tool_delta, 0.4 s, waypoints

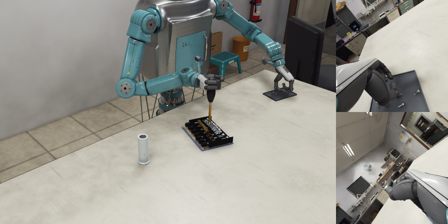R 237 600 1337, 94 -9 -31, -32 -6 -95, 0, tips 36 63 102, 20 34 72, 6 33 71. L 581 803 1672, -15 98 -10, -79 -6 61, 3, tips 17 -34 106, 18 -60 108, 6 -44 74. Base. Camera 823, 0 48 88, 100 0 0

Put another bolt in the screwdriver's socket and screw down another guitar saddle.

R498500500t498502499i503510484m500511486 L500500500500500500499t500500500i500501500m500500500
